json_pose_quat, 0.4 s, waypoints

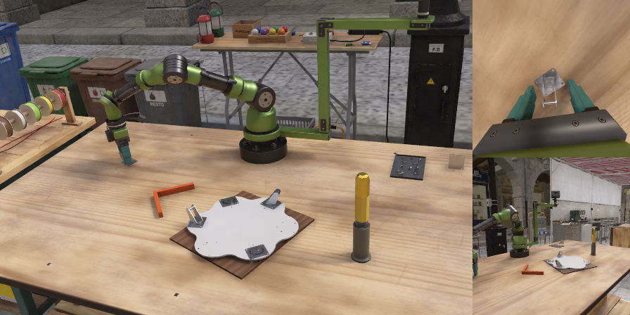R 177 -469 25, -3 3 -100, 68 73 0, 64. Camera 1436 589 783, -80 -39 -45, -39 92 -10
{"arm": {"position": [0.177, -0.469, 0.025], "rotation": [0.017, -0.365, -0.931, -0.007], "gripper": 0.064}}

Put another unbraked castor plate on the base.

{"arm": {"position": [0.174, -0.468, 0.027], "rotation": [-0.001, -0.400, -0.917, -0.001]}}
